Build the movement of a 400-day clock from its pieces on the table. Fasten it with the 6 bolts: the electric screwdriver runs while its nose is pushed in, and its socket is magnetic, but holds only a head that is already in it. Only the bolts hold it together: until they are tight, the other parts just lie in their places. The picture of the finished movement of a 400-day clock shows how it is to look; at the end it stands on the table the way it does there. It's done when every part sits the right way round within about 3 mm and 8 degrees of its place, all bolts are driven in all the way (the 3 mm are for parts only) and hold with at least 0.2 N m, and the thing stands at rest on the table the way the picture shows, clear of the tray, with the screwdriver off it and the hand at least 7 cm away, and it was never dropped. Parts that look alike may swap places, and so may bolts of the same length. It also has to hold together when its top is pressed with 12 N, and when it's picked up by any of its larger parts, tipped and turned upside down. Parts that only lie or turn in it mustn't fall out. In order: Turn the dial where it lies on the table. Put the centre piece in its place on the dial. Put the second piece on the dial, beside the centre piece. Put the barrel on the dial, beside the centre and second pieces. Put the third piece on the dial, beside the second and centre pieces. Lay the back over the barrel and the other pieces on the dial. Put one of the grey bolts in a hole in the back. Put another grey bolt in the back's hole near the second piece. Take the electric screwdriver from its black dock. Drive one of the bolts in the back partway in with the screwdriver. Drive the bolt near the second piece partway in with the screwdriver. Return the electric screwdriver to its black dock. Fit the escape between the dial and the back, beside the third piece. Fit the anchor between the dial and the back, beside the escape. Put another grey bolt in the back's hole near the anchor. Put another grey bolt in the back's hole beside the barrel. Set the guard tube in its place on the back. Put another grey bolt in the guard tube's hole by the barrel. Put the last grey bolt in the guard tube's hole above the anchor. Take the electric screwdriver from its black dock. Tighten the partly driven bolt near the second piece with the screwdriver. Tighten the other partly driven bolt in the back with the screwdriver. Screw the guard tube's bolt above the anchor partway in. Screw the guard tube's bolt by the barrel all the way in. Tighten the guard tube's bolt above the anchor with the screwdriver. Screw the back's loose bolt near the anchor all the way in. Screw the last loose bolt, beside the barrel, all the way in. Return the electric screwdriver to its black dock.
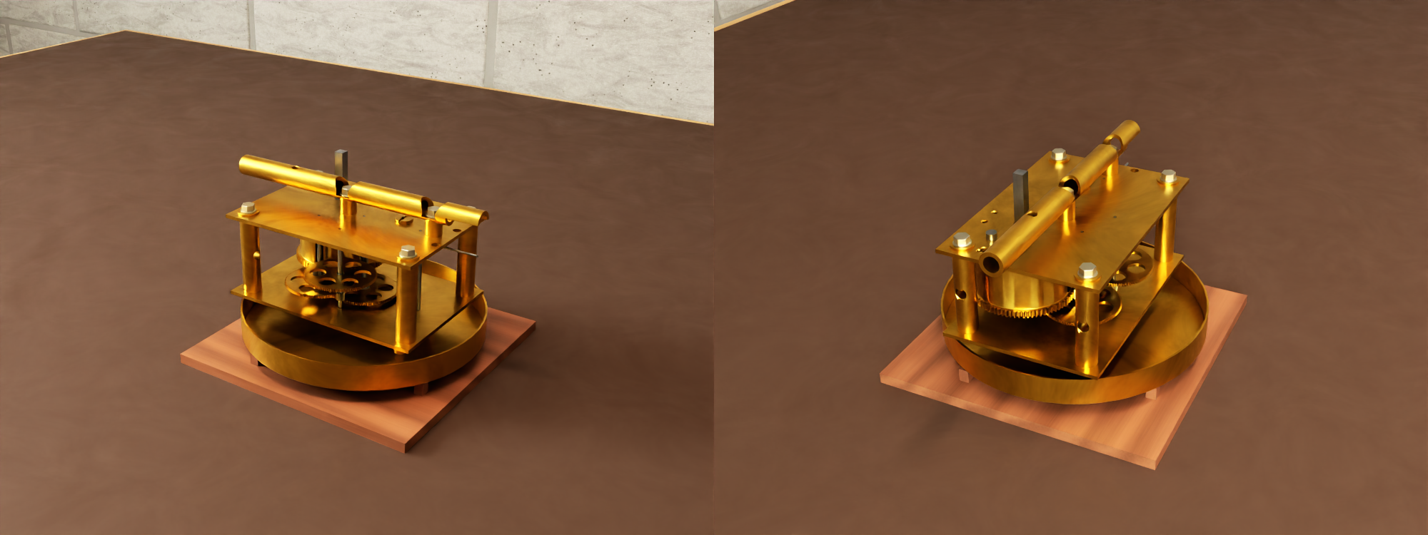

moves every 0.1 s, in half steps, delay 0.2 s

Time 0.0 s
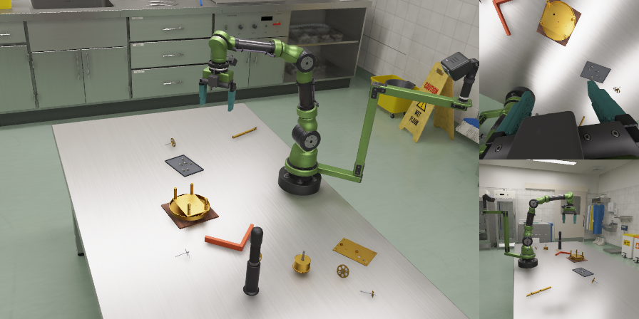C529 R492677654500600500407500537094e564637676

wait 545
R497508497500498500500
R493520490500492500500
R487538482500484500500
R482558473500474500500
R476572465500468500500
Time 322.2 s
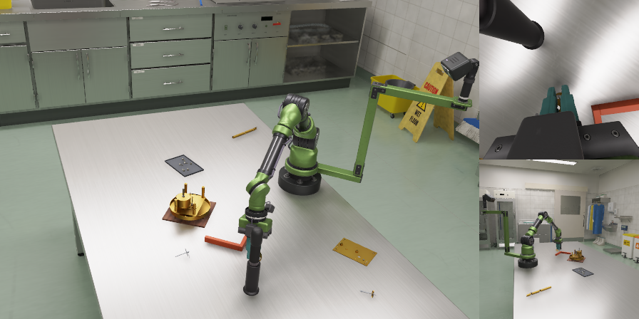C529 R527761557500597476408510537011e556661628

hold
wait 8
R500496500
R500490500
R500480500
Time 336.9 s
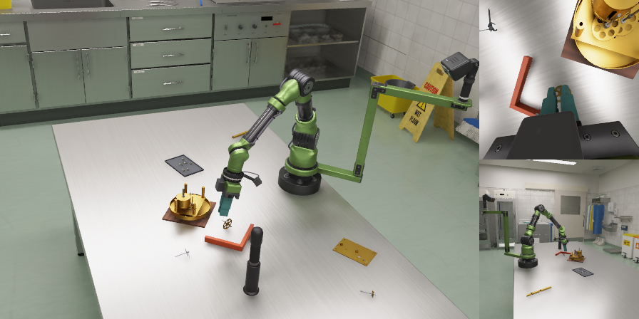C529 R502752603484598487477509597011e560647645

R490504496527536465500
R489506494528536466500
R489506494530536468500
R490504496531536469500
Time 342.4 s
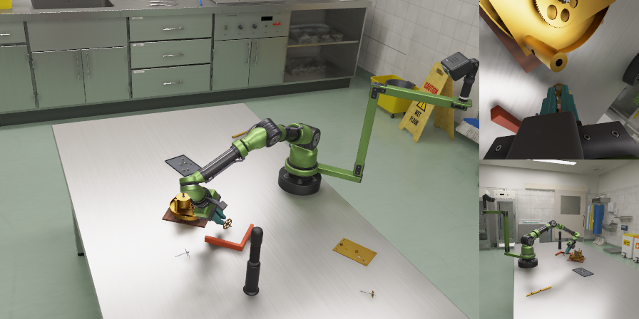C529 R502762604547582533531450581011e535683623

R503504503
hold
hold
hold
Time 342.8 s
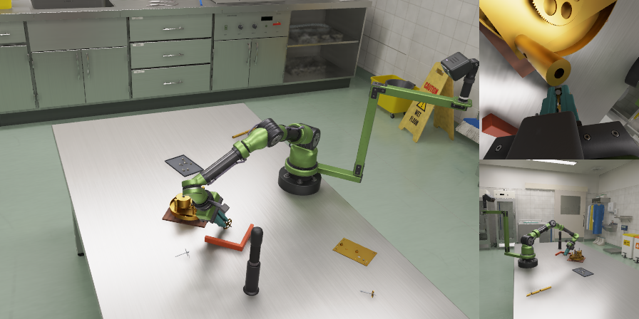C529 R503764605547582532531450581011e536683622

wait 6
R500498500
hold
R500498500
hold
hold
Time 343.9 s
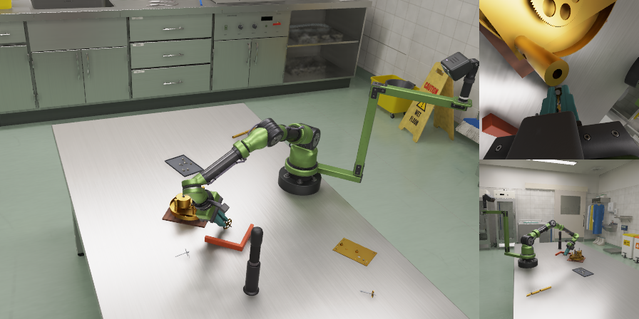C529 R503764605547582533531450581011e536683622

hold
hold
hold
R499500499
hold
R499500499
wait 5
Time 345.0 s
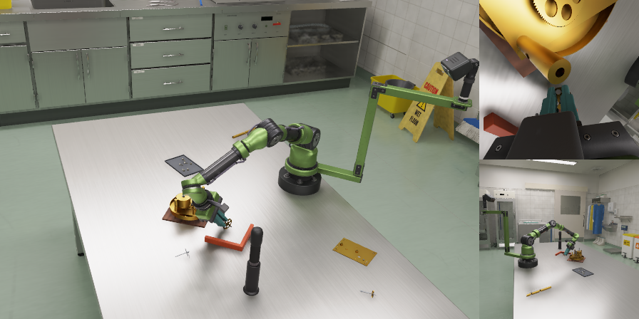C529 R503764605547582533531450581011e536683622

hold
R500500500500500500489
hold
hold
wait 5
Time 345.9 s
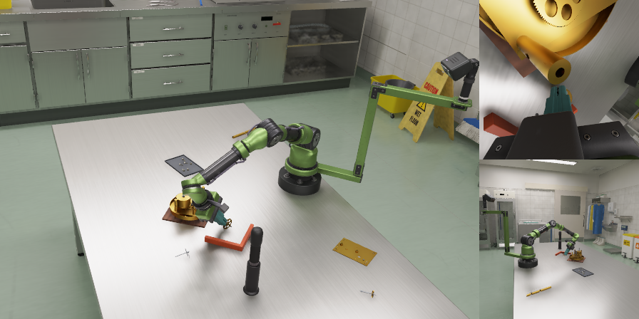C529 R503764605547582533531450581001e536683622

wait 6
R500494500
R500488500
R500478500
R500472500
R500474500
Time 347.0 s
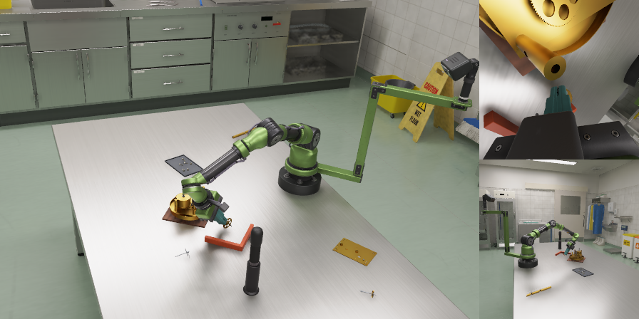C529 R503762605547582532531450581001e536682622

R500482500
R500492500
hold
hold
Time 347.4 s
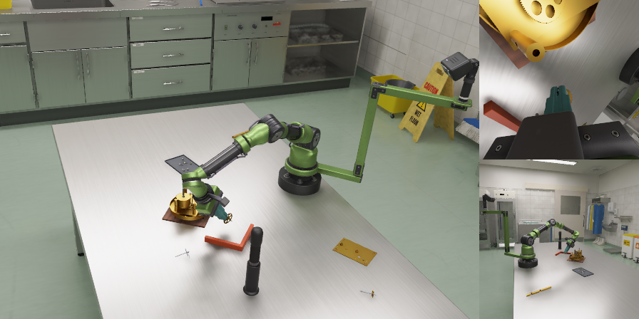C529 R503757605547582532531450581001e537680624

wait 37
R499492499500502500500
R493482496501502501500
R482464493503504506500
R472444491503506508500
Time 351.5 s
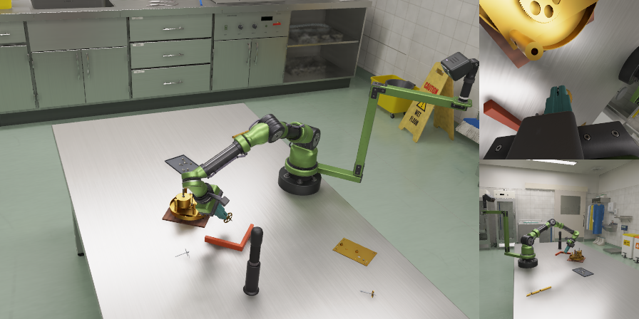C529 R503757604547582532532450581001e537679624

R465428493504510510500
R459422496507512513500
R458422500508514517500
R455422506510518521500
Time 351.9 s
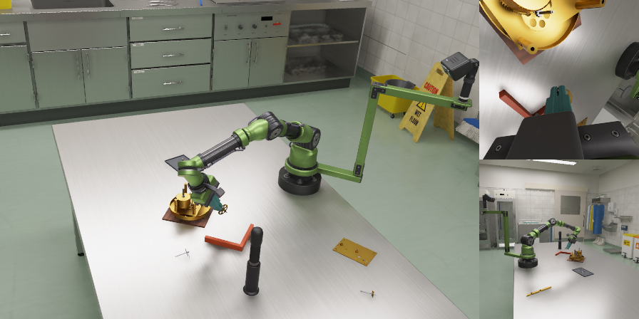C529 R497745603544584532538450578001e535678626

R452424511508522525500
R448426518508526528500
R449430522508528531500
R449440528507530535500
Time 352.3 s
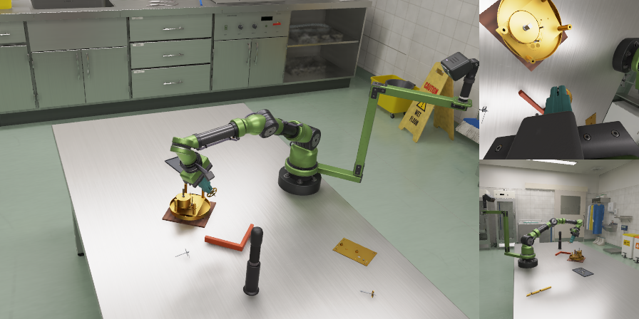C529 R487728604534588532556453568001e532678629

R455454534506534540500
R463472537501534541500
R474492540498534541500
R487514544496536541500
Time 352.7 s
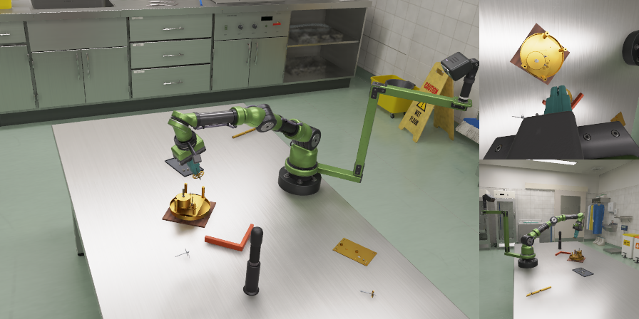C529 R476715610518593531581468550001e532673632

R500534545491534540500
R511550542489530537500
R523564537489526531500
R530576530491520523500
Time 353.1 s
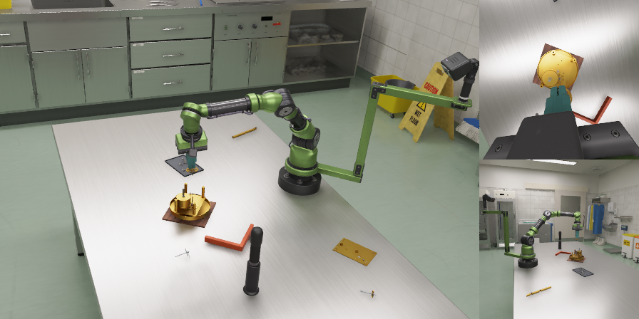C529 R473717619496597525596497527001e547659634

R528580526493514516500e540490494
R521576518496508510500
R511564511499504504500
R504546504
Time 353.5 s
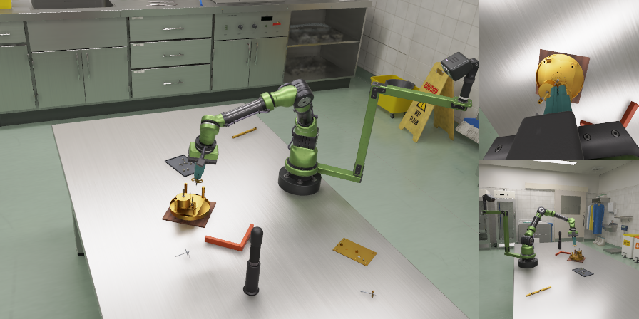C529 R479733626482597519598516511001e560653636

R501528501
hold
hold
hold
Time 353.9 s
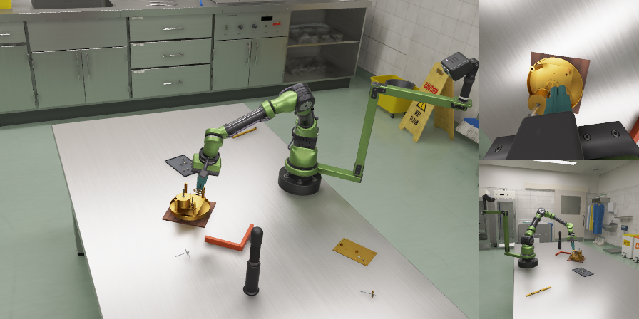C529 R480743627481596519598518509001e560655633

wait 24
R500502500
R500508500
R500516500
R501518499
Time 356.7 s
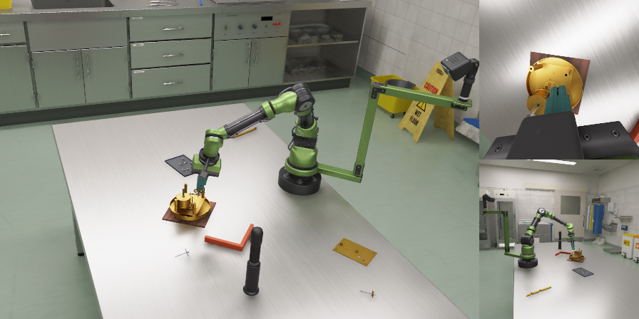C529 R480744627481596519598518509001e560655633

R501518499
R500520500
R500518500500502500500
R497510500
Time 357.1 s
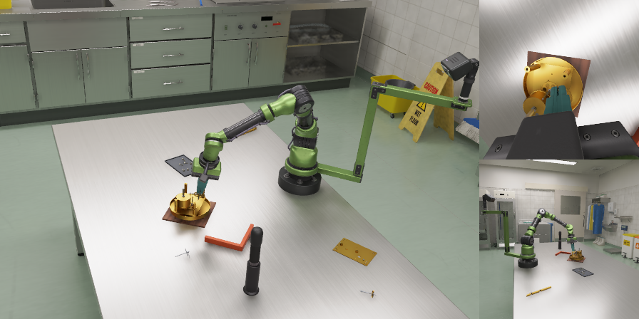C529 R481747627481596519598518509001e559656631

R494506500
R494506497
hold
R499502499
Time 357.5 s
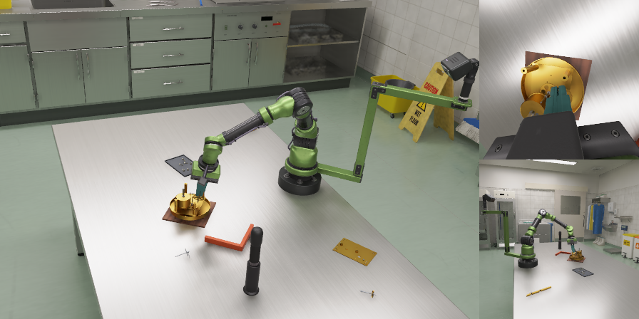C529 R480750627481596519598518508001e558658630

hold
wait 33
R499500501
R497500503
hold
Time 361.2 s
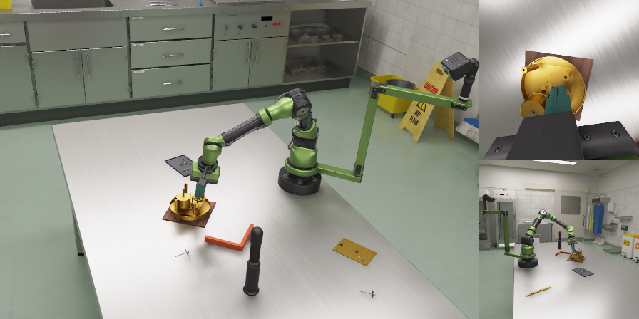C529 R480751627481596519598518509001e557658630

hold
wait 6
R499498499
hold
hold
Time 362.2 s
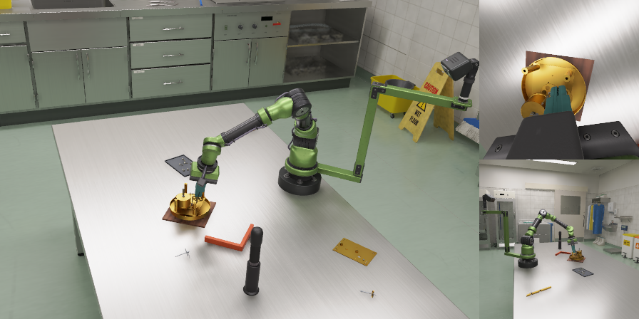C529 R479751627481596519598518508001e557658630

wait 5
R500502500
hold
R500502500
R500502500
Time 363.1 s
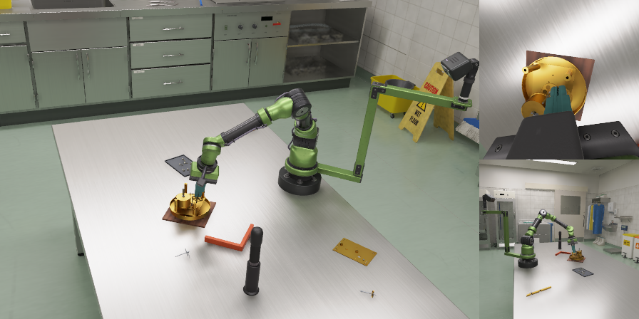C529 R479751627481596519598518509001e557658630

hold
R500502500
hold
hold
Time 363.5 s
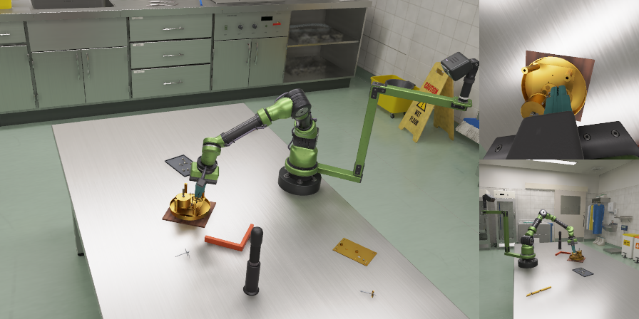C529 R479751627481596519598518509001e557658630

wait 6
R500502500
hold
hold
R500502500
hold
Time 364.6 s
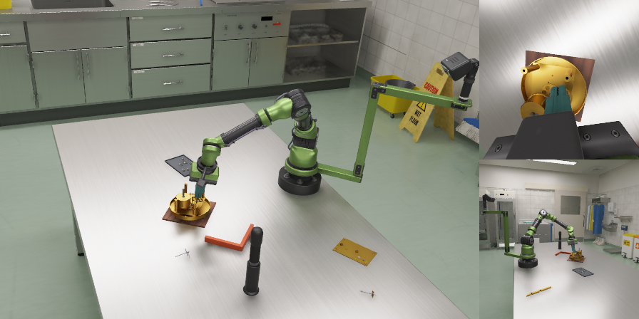C529 R479752627481596519598518509001e556659630

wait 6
R500500500503500500500
R501500499506500497500
R500498497509500494500
R499498499509500494500
R499500499509500494500
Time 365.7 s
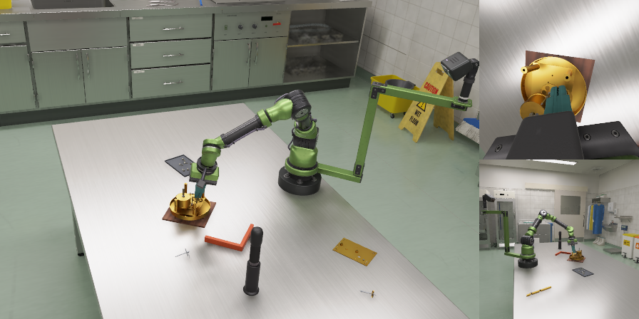C529 R479752627482596521598517509001e556659629

R499500499510500496500
R499500499510500496500
R499500499507500496500
R499500499507500496500
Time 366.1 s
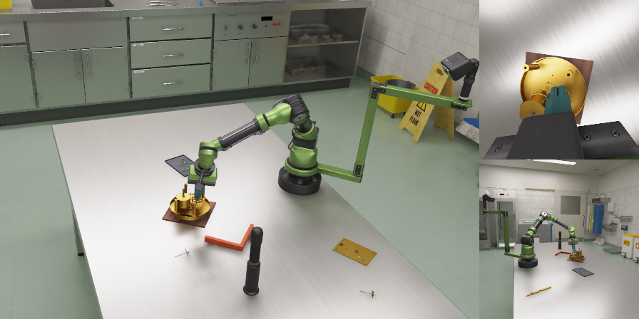C529 R479751626485595528599512510001e555663626

R497500497510500496500
R497500497511500494500
R500500497511500494500
R499502499504500493500
